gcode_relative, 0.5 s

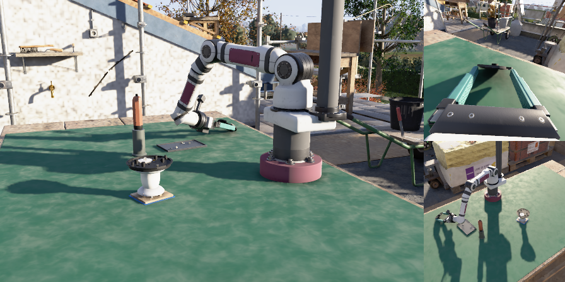R -12 -535 27, -84 -45 -31, -47 88 0, 75. Camera 615 1044 391, -33 -91 -24, -94 34 -1

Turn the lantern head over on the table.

G91 G1 X9.3 Y4.9 Z-9.6 A9.1 B-16.7 C-1.4 S74.6
